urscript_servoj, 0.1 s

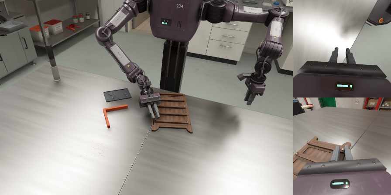R joints 57 28 -107 87 23 -24 -112, 571 64 800, 73 58 -37, 63 -78 1, 16. L joints 79 98 -94 108 -75 -4 -153, 328 492 849, 1 0 -100, -95 -31 -1, 24. Torso joints 703. Base. Camera 1314 248 1490, -76 -24 -60, -33 94 4
servoj([0.9931, 0.4806, -1.8730, 1.5199, 0.4083, -0.4123, -1.9582]) # right
rq_move(218) # right
servoj([1.3784, 1.7099, -1.6373, 1.8872, -1.3066, -0.0614, -2.6645]) # left
rq_move(199) # left
set_torso([0.703])
set_base([0.000, 0.000, 0.0000])

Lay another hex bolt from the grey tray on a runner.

servoj([1.0060, 0.5146, -1.8642, 1.5819, 0.4002, -0.4412, -1.9589]) # right
set_base([0.000, 0.000, -0.0001])
